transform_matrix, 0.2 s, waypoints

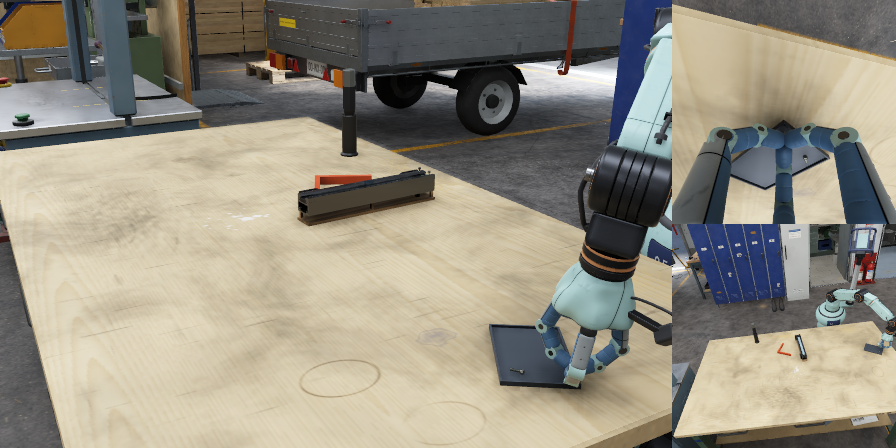R 572 275 16, 4 -17 -99, 95 -30 9, 0, tips 0 -8 132, 7 4 132, -7 4 131. Base. Camera 1168 827 489, -42 -84 -34, -89 45 -1
matrix: 0.313 0.949 0.041 0.572 0.939 -0.302 -0.167 0.275 -0.146 0.091 -0.985 0.016; gripper: 0.000; thumb: 0.000 -0.008 0.132; index: 0.007 0.004 0.132; middle: -0.007 0.004 0.131
base: 0.000 0.000 0.000

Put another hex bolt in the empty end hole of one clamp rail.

matrix: 0.310 0.951 0.023 0.570 0.947 -0.306 -0.098 0.278 -0.086 0.052 -0.995 0.015; thumb: 0.000 -0.007 0.132; index: 0.004 0.003 0.130; middle: -0.005 0.003 0.131
